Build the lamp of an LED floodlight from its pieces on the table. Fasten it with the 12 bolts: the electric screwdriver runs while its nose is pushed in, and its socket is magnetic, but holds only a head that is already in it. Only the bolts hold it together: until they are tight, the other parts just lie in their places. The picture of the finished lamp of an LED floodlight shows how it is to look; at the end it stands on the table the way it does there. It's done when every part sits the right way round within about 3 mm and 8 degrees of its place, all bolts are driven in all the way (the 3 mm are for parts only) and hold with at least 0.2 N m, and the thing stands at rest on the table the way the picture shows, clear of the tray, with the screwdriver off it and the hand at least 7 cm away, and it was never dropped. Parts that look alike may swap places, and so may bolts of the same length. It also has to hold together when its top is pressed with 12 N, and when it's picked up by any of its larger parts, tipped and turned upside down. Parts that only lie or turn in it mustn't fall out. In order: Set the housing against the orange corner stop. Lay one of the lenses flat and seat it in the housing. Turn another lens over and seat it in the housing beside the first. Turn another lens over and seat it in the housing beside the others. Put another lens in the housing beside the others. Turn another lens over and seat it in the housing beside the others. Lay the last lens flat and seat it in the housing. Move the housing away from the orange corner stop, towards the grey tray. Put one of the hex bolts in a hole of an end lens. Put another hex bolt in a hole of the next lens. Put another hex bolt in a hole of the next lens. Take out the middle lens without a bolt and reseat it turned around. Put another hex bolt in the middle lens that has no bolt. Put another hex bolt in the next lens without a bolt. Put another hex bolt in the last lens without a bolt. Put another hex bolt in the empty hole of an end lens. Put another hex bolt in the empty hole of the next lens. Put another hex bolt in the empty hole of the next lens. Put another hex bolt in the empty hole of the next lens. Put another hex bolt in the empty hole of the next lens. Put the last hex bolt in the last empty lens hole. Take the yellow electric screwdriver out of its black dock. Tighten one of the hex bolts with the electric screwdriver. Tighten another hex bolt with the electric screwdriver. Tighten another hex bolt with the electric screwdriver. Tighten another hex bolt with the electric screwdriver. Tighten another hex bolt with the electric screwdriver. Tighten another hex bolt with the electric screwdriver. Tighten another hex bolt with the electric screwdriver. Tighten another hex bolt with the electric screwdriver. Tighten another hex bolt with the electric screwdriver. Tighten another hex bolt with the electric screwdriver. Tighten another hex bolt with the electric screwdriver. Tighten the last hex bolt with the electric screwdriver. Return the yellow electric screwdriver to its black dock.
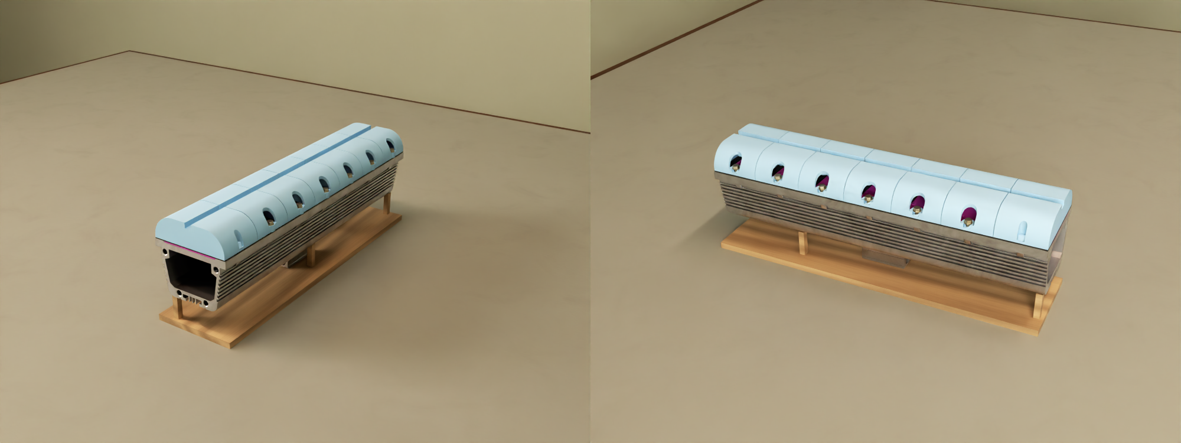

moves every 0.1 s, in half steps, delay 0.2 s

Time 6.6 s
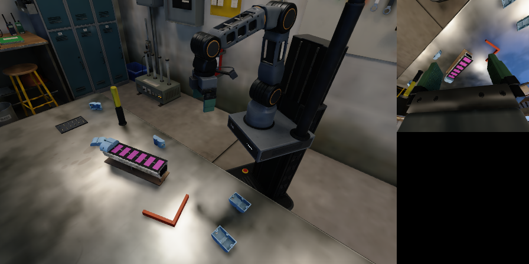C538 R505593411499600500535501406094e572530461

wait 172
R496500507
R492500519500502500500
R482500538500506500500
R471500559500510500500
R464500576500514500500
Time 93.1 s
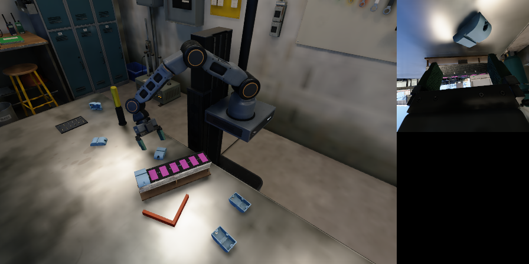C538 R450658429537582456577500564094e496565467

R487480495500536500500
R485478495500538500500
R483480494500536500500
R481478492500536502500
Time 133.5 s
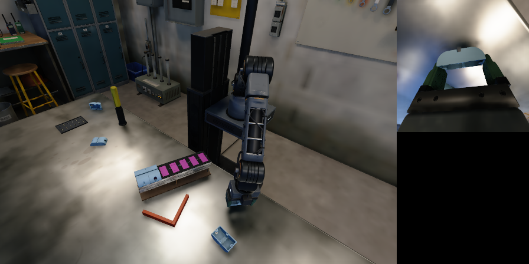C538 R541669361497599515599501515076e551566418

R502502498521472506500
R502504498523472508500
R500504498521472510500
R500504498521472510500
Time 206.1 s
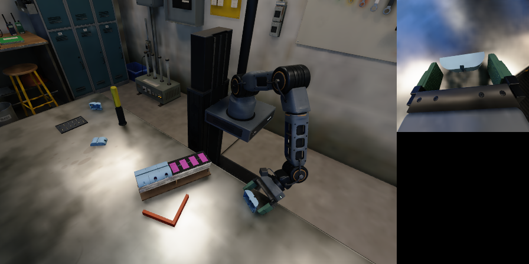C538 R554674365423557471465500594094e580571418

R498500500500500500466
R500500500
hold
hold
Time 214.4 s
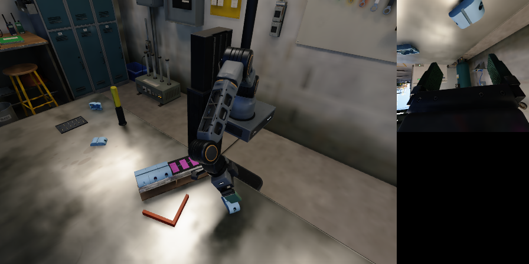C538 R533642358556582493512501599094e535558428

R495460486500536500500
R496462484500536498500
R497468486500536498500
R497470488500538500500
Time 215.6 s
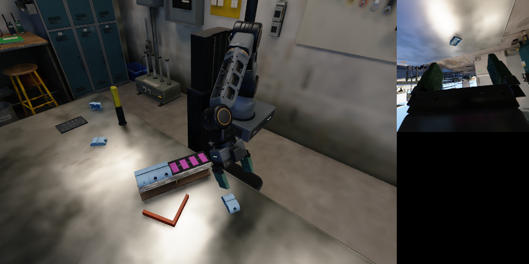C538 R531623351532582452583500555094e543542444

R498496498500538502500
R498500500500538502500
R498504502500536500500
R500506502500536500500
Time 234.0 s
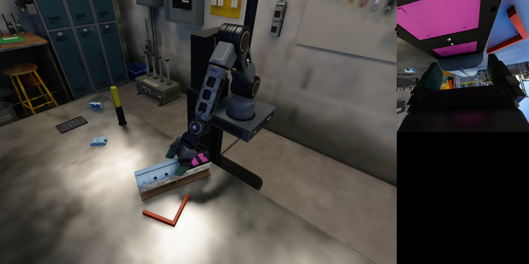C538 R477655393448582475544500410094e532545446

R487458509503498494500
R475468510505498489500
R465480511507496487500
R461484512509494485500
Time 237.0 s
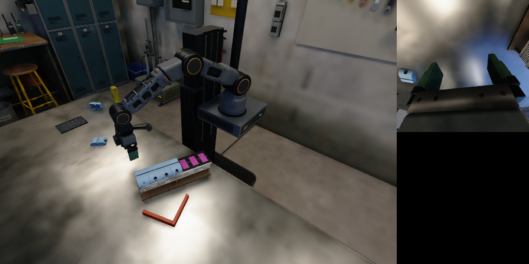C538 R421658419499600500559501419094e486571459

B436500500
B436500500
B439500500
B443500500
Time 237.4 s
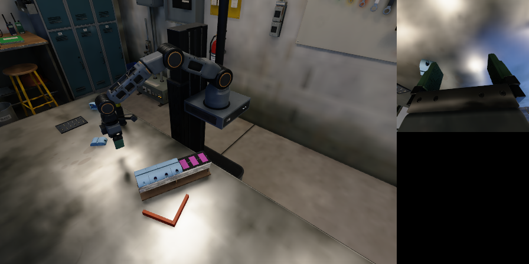C538 R400658437499600500559501419094e465571478

B448500500
B458500500
B468500500
B479500500
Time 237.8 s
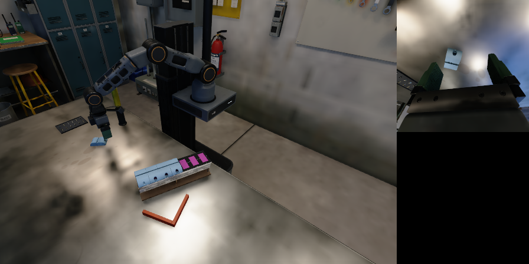C538 R382658452499600500559501419094e447571492

B490500500
hold
hold
R502500500
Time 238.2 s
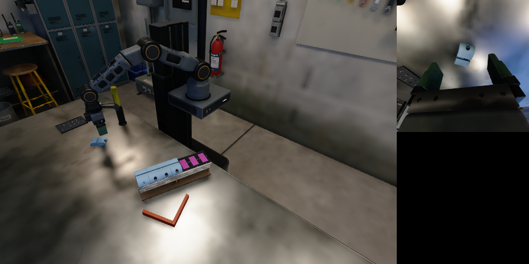C538 R378658456499600500559501419094e443571496

hold
hold
hold
R498500500
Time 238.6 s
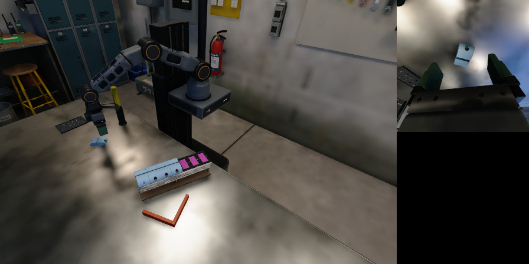C538 R379658455499600500559501419094e443571496

hold
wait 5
R500502500
R500512500
R502522500
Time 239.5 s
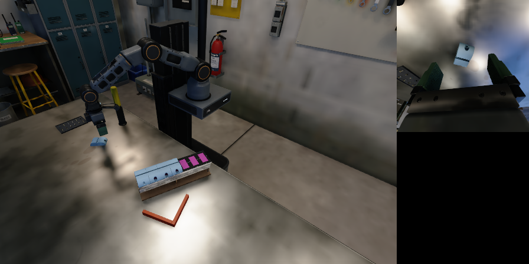C538 R378658455499600500559501419094e443571496

R502526500
R500524500
R500514500
hold
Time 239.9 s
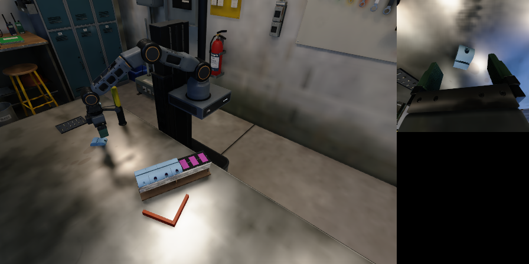C538 R379663455499600500559501419094e442574495

hold
hold
hold
hold
hold
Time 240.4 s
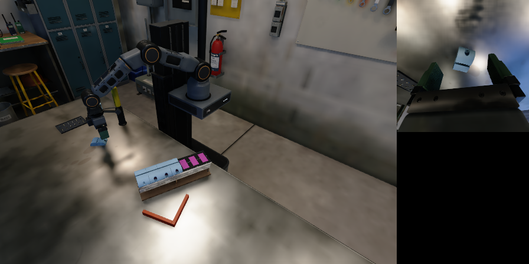C538 R379664455499600500559501419094e442574495

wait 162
R498498500500496500500
R498496498498492502500
R496496498496484504500
R496494496495476507500
R494494497493470507500
R492494497493468507500
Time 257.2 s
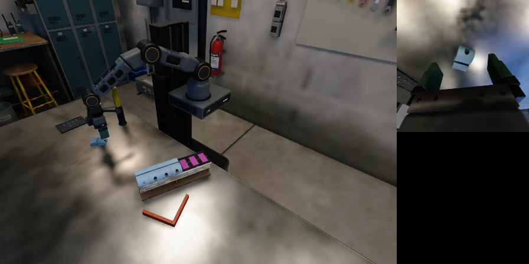C538 R378663455497600498566501425094e443573496

R492498497493468507500
R494500497491468507500
R494502497491468507500
R494502497490466505500
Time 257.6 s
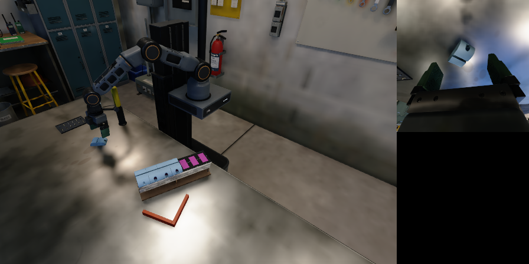C538 R376663454493599491582501443094e443571497

R493506495490466503500
R491508495490468503500
R492508497488468503500
R494510497488468503500
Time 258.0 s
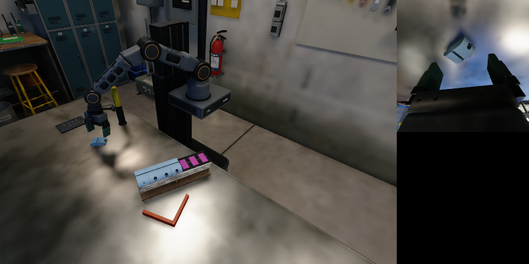C538 R375664453493598482594500466094e441572499

R494512497490468503500
R492514497490468501500
R492516497490468501500
R494520497490470501500
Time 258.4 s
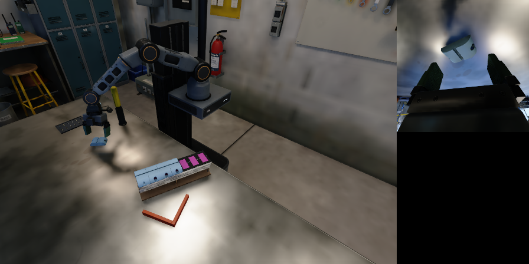C538 R373666452497596473600501490094e439575500

R496528496492478501500
R498536500496486500500
R500534500
R500528500498498500500
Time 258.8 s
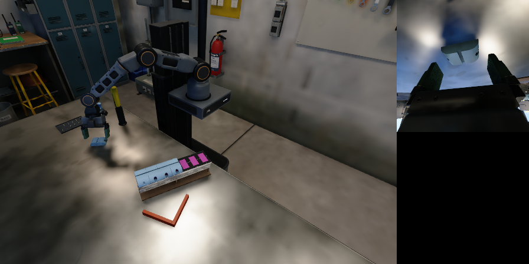C538 R372671452503594467600501510094e436582500

R500514500
hold
hold
hold
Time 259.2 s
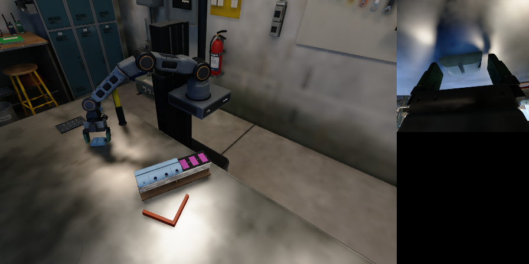C538 R372676452503594466599501512094e435584500

hold
R500500500
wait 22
R500502500
R498504500500500500466
R498504500
hold
hold
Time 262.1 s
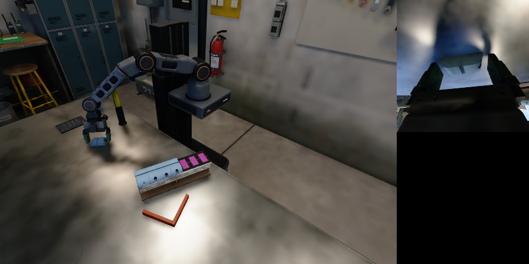C538 R372677452503594466599501512094e434585500

hold
hold
hold
hold
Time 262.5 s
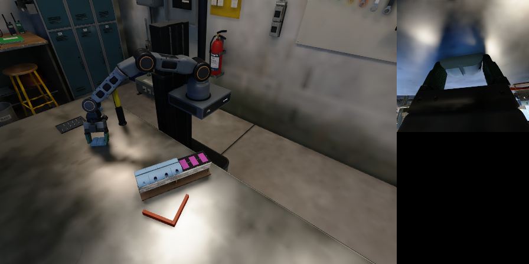C538 R371677452503594466599501512075e434585500

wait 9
R500498500
R502488500
R508478497500502500500
R529468487500510500500
R552464477500516498500
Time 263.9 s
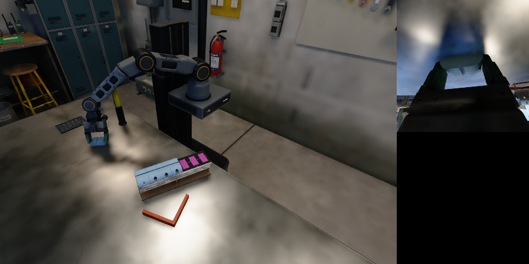C538 R372675452503594466599501512075e435583500

R571460469502520498500
R583460464502524500500
R589460461500526500500
R589462461500526500500
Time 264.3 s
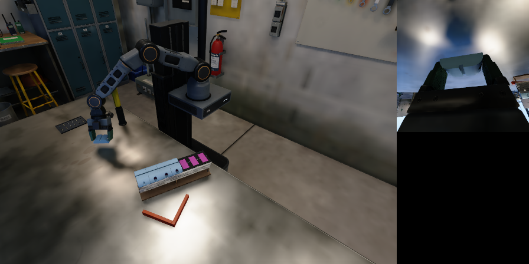C538 R384667446499594466600501498075e445567497

R587466460500526500500
R590468457500526498500
R590472457500526498500
R589476459500526500500
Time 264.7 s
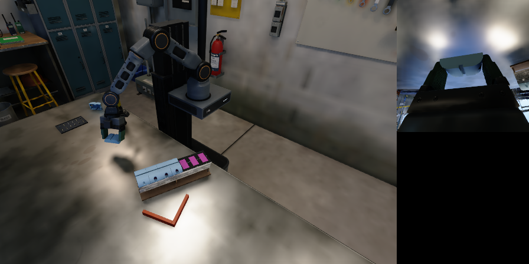C538 R404659437491594467598501478075e458555494

R591476459500526500500
R592476457500528500500
R590478457500528498500
R590480457500528498500
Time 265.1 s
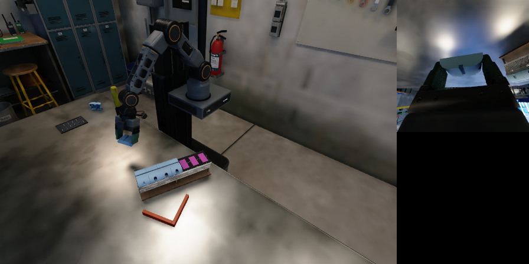C538 R424654428485594469591501459075e471548492

R590482457500528500500
R592484457500528500500
R595486459498528498500
R593486459498530498500
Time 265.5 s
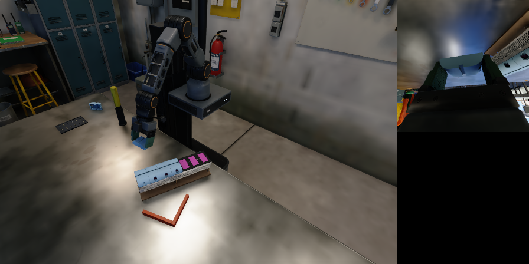C538 R444649418479594473581501441075e483546489

R593490459500530500500
R593494459500528500500
R591496459500528500500
R593498459500528498500
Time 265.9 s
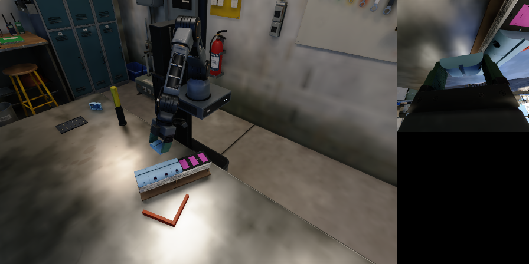C538 R465647409473594477566501425075e493547484

R587506460500526498500
R579510462500524500500
R548518473498516500500
R517524488
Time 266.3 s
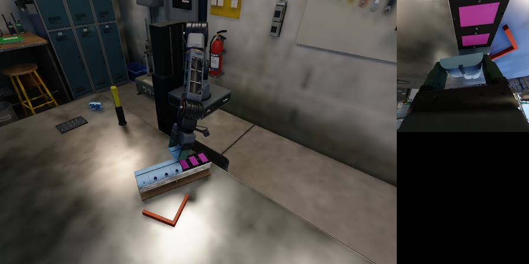C538 R484647400469594483549500413075e502553477

R500518496
R498506498500500500500
hold
hold
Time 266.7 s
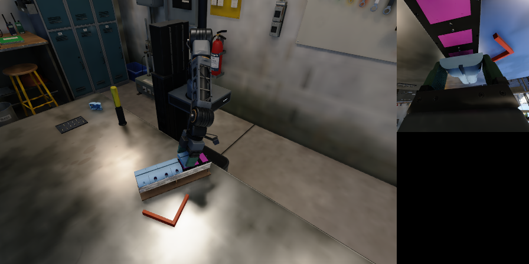C538 R489651398469594484544500410075e503556475

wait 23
R498506500
R496514500502502500500
R494520501
R496520500
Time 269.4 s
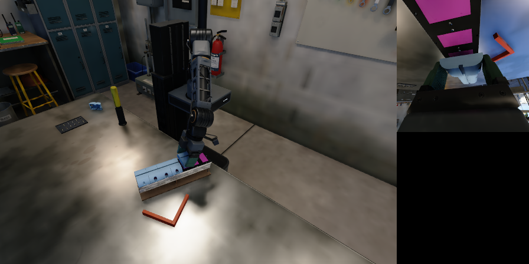C538 R488652398468594485544500410075e503556474

R498514500
R498510500
R498506500
R498504500
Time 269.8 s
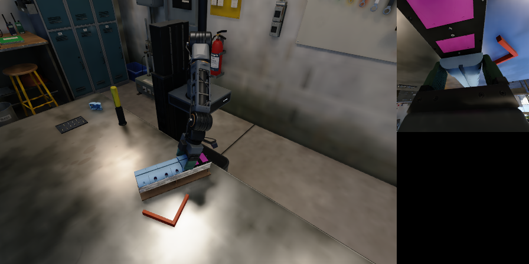C538 R487655398468594485543501410075e502558473

hold
R498506500
R496506498
hold
hold
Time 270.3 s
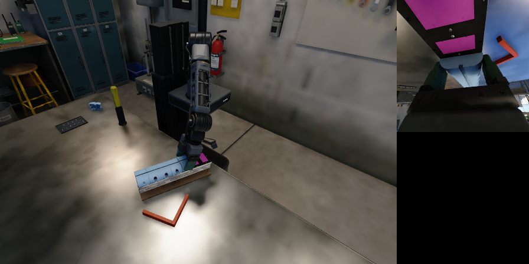C538 R487656398469594485544500410075e502558472

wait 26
R498502498500500500520
hold
hold
hold
hold
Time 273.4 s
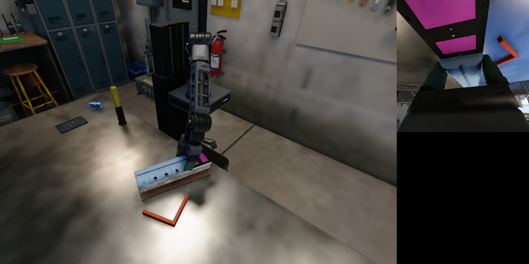C538 R487656398469594486544501410075e502559472

hold
hold
hold
hold
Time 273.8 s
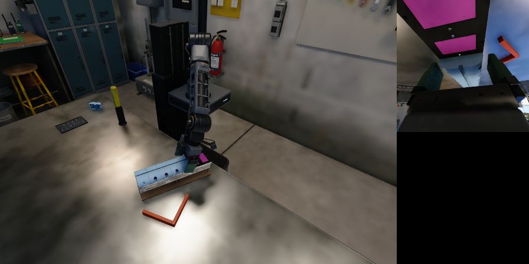C538 R487656397469594486544501410094e502559472

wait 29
R502498500
R504488502
R502476502
R496468500502504498500
R487464495501512494500
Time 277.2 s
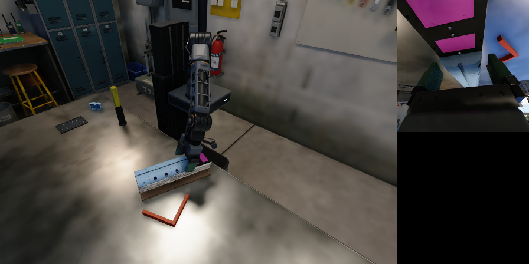C538 R487654398469594486544501410094e502557473

R471472487503520490500
R454484480505526485500
R448492477504528484500
R448490477504528484500
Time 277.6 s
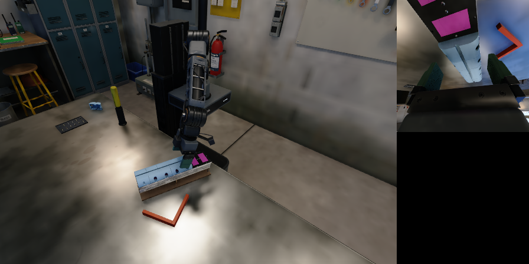C538 R481648395474596492531500405094e498558473

R446488477502528484500
R445490475501528486500
R446490477500530484500
R446490477500530484500
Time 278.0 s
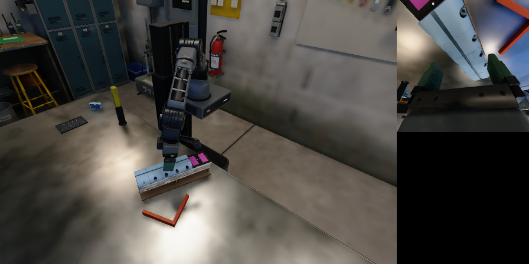C538 R469646390485599499509500400094e490566468

R450492479499526486500
R458494482499522488500
R471494489499516490500
R481496494499510494500
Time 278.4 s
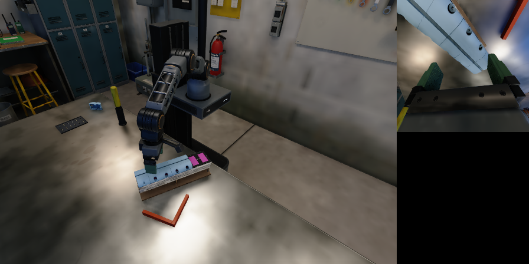C538 R458644386497600500489500401094e482575465

R492498497
hold
hold
hold
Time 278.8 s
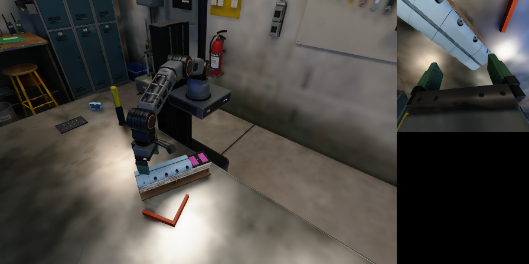C538 R455643385499600500484500401094e480578464

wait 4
B504500500
B511500500
B519500500
B527500500
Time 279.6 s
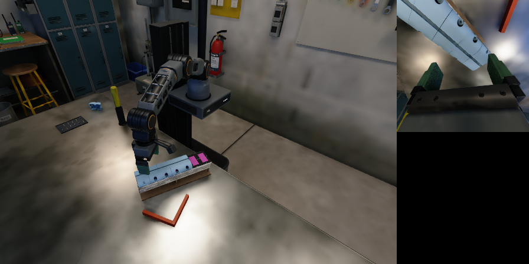C538 R456643384499600500484500401094e482578462

B535500500
B542500500
B548500500
B553500500
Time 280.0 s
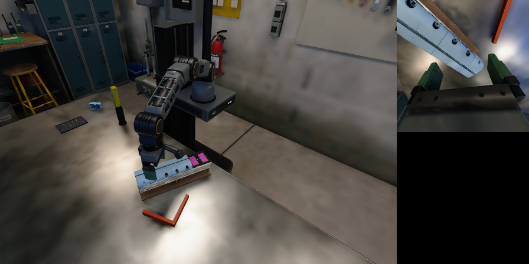C538 R466643375499600500484500401094e493578453

B558500500
B562500500
B566500500
B568500500
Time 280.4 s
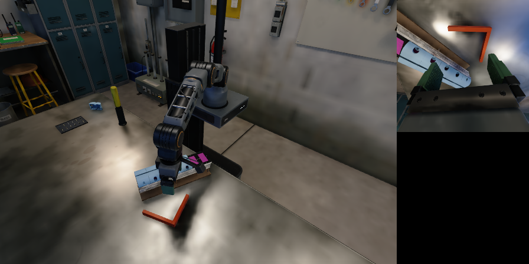C538 R485643360499600500484500401094e512578436

B569500500
B570500500
B569500500
B567500500
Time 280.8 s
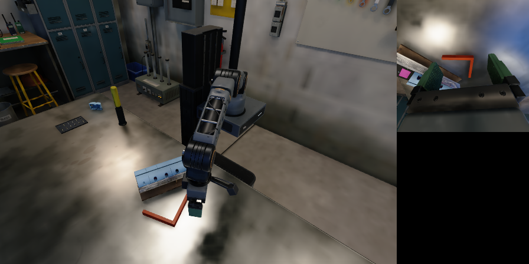C538 R508643340499600500484500401094e536578416

B566500500
B563500500
B560500500
B554500499
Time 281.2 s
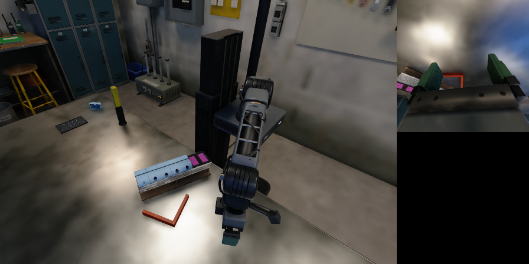C538 R530643321499600500484500401094e558578398

B547500499
B541500500
B535500500
B528500500
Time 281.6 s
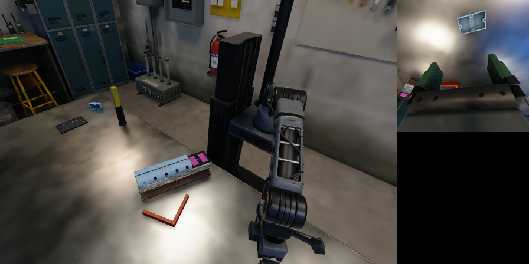C538 R547643306499600500484500401094e574578384

B520500500
B512500500
hold
hold
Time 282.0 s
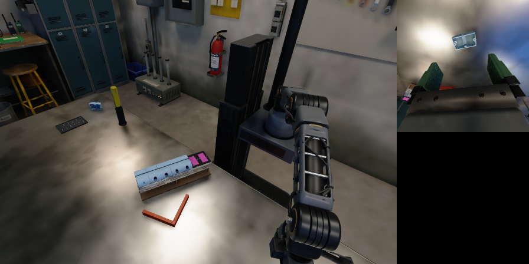C538 R556643298499600500484500401094e581578377

hold
hold
hold
hold
